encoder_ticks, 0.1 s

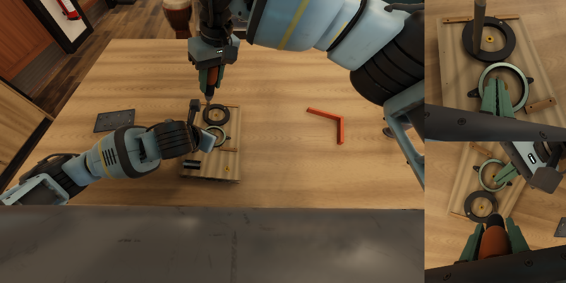R joints 126 9 -83 74 -85 93 -145, 556 11 194, 0 10 -99, -52 85 9, 36. L joints 78 26 -68 124 24 -83 -130, 484 16 49, 58 -33 -75, -50 -87 1, 2. Torso joints 351. Base. Camera 199 1 476, 51 1 -86, 1 -100 0
3478,2150,1102,2891,1082,3111,395,36,2930,2349,1278,3455,2324,1109,568,2,351,0,0,2048

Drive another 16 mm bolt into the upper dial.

3476,2148,1102,2883,1084,3111,390,0,2925,2349,1271,3437,2329,1110,564,0,350,0,0,2048
